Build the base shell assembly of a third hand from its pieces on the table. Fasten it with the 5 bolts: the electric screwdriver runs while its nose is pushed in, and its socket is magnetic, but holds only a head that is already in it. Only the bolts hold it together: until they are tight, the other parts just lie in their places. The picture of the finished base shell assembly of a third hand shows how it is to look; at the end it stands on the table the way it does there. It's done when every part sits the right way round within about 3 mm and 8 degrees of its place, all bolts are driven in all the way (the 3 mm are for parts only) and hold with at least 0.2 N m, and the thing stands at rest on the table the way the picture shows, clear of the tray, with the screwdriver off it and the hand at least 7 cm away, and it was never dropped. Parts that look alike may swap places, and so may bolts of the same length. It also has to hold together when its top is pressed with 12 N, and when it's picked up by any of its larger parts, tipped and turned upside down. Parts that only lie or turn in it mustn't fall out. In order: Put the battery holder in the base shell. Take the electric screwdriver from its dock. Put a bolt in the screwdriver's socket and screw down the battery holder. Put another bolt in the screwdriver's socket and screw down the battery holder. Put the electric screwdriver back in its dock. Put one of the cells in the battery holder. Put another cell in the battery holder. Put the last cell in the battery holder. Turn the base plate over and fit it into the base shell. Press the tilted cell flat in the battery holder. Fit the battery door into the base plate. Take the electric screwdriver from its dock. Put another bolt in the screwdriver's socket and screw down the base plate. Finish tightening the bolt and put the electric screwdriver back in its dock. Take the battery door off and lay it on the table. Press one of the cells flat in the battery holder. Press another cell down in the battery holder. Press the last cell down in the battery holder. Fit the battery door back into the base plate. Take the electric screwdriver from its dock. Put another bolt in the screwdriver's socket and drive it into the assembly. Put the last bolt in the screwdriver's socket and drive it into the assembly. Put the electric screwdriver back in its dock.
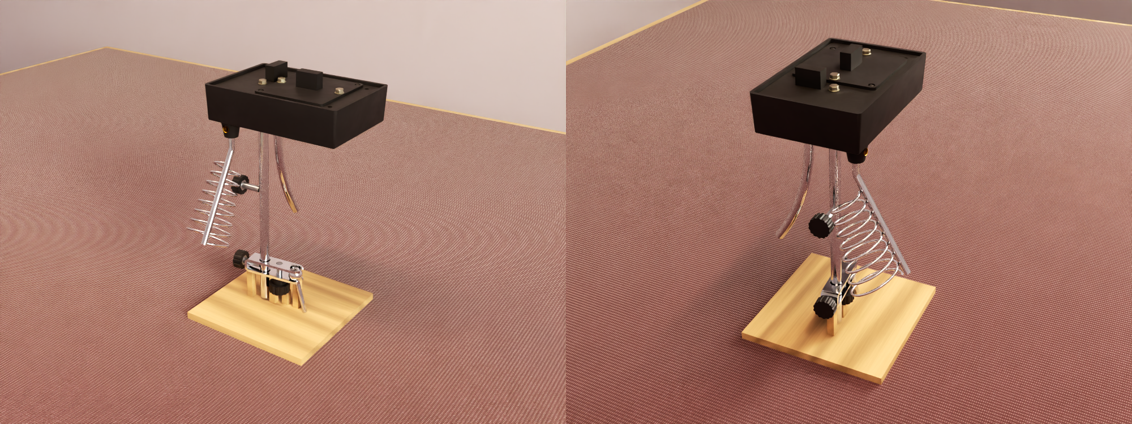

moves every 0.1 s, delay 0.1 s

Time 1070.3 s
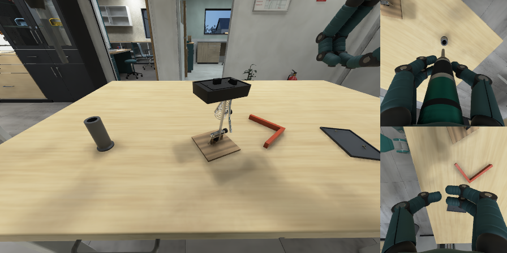C535 R565510309502600499502501600007t500488629i512511631m488511631e621465264 L434481327500600500414500449026t500522645i512479646m488479646e389444271 E500535

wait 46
Li500506498
hold
hold
hold
hold
hold
hold
hold
hold
hold
B502497500
B505491500
B510483500
B514476500
B517472499
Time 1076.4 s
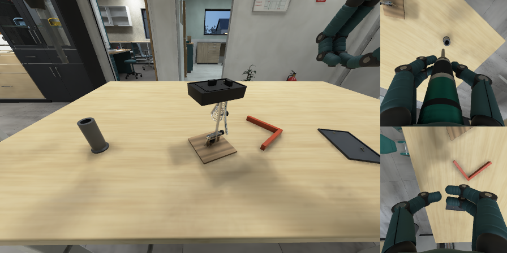C535 R565510309502600499502501600007t500488629i512511631m488511631e622466264 L434481327500600500414500449026t500522645i512479646m488479646e390444271 E500535

B518470499
B518470500
B517472500
B514477500
B510483499
